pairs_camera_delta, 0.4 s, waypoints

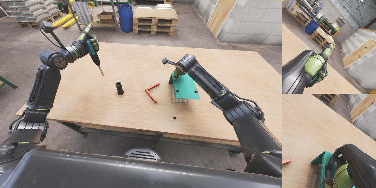R 234 -111 674, 0 59 81, 36 -75 55, 3, tips 18 34 106, 19 60 107, 6 45 63, -10 43 56, -22 42 51. L -185 -260 480, 92 -23 32, 38 74 -56, 0, tips 65 -96 80, 22 -36 65, 5 -34 70, -11 -34 72, -28 -40 76. Base. Head 6 54. Camera 1358, 0 -59 -81

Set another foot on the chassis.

R: position x=+0 y=+1 z=+0 rotation rx=+0.0 ry=+0.1 rz=-0.1 grip=+2 thumb thumb_x=+0 thumb_y=-2 thumb_z=+0 index index_x=+0 index_y=+2 index_z=+0 middle middle_x=+0 middle_y=-1 middle_z=+1 ring ring_x=+0 ring_y=+0 ring_z=+0 little little_x=+0 little_y=+0 little_z=+0 | L: position x=+0 y=+0 z=-1 rotation rx=-0.1 ry=-0.4 rz=+0.3 thumb thumb_x=+0 thumb_y=+0 thumb_z=+0 index index_x=+0 index_y=-1 index_z=-3 middle middle_x=+0 middle_y=-2 middle_z=-7 ring ring_x=+0 ring_y=-1 ring_z=-5 little little_x=+0 little_y=+0 little_z=-2 | base forward=+0 left=+0 turn_left=+0.0
